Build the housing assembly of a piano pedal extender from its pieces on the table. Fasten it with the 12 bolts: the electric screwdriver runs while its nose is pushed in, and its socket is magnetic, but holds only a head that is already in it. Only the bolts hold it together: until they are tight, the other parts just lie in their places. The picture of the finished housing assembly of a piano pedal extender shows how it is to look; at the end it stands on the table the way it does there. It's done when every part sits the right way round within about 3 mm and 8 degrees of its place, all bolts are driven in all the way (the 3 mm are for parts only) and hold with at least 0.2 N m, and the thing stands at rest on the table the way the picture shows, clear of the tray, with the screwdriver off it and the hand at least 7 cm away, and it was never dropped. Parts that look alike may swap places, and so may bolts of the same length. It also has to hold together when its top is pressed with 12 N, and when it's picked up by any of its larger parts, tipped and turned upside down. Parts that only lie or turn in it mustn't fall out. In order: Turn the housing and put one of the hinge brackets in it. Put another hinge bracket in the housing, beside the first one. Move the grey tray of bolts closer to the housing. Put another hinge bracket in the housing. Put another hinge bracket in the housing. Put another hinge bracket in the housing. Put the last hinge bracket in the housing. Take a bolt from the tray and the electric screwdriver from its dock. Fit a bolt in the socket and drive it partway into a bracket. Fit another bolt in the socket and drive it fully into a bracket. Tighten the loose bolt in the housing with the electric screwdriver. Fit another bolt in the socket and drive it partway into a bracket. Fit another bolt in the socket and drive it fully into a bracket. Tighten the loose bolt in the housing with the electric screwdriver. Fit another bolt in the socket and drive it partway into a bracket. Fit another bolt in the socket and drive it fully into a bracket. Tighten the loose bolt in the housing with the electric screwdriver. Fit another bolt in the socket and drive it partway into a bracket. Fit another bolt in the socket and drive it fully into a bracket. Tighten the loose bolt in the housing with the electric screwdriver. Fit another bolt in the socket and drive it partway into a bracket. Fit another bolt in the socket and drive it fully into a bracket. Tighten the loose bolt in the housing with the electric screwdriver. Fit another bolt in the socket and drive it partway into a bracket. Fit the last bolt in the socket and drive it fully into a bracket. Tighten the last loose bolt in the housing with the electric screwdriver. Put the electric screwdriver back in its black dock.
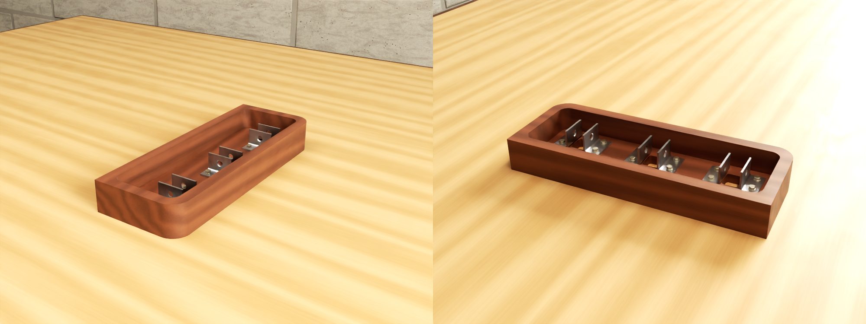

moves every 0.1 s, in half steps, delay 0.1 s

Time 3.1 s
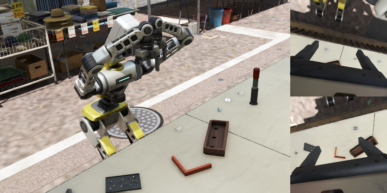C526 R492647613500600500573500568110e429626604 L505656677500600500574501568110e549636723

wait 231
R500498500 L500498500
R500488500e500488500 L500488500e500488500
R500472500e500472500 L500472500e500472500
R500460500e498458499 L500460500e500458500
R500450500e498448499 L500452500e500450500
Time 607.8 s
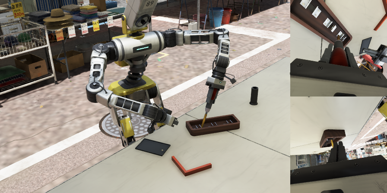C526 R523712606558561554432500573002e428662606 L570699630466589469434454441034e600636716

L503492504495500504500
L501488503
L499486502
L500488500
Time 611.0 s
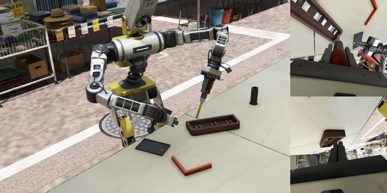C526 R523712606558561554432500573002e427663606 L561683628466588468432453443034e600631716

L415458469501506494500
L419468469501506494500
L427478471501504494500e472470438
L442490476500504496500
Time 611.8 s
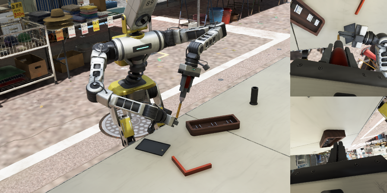C526 R523712606558561554432500573002e428662606 L534675618470591471426459447034e591622694

hold
hold
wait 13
L501500498
L505506496
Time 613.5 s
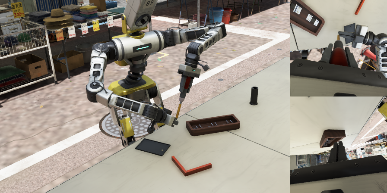C526 R523712606558561554432500573002e428662606 L534676618470591471426459447034e590622694

L505508494
R500498500 L503504495
L501502498
L498504499
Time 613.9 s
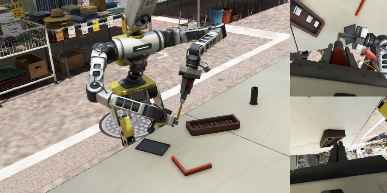C526 R523712606558561554432500573002e428662606 L535677616470591471426459447034e590623693

L498506499
hold
hold
hold
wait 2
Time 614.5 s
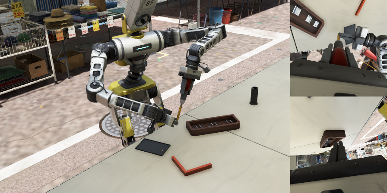C526 R523712606557562554432500573002e428662606 L535678616470591471426459447034e590623693

hold
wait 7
L498502499497510496500
L498502499495520493500
L497502501497506496500
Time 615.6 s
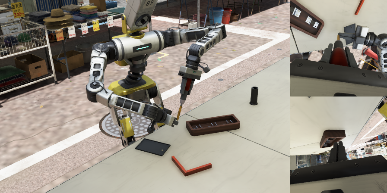C526 R523712606558562554432500573002e428662606 L535678616470591471423459451034e590623693

L499502502504484505500
L500500500509474509500
L500500500511470508500
L500500500509480505500
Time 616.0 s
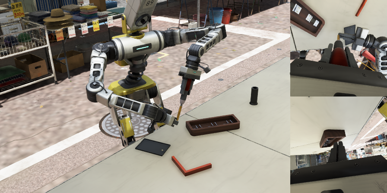C526 R523712606558562554432500573002e428662606 L535678616470591471430459442034e590623693

L500500500504492502500
hold
hold
hold
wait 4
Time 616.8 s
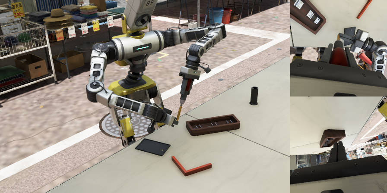C526 R523712606558561554432500573002e428662606 L535678616470591471435459436034e590623693

hold
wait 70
R500500500500500500512
hold
hold
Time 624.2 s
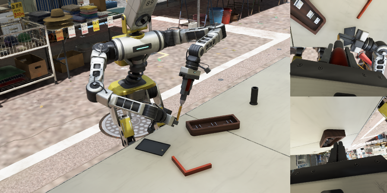C526 R523712606558561554432500573003e428662606 L535678616470591471435459436034e590623692

hold
hold
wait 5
R496498498 L500496500
R492494494 L504490502
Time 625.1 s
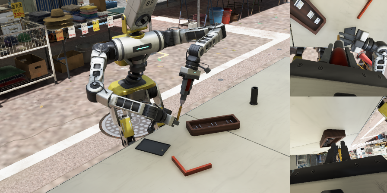C526 R523712606558561554432500573014e428662606 L535678616471591472435459436034e590623692

R488490489499502502500 L509488505502500496500
R481488481496504507500 L517490507509500491500
R474492473493508517503 L523498508515500485500e484478487
R469504464490514531500 L533514506521500477500
